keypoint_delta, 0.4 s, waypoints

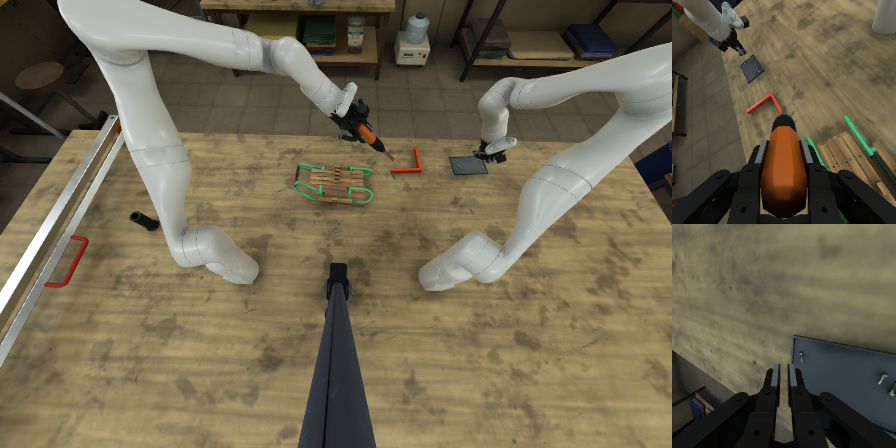R 635 729 621, 49 87 1, -87 49 -8, 8. L 92 551 574, 68 73 0, -42 38 -83, 33. Camera 803, 0 91 41, 100 0 0

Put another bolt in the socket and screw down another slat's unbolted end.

R516513496505496513498501510 L500499500504496508496503492
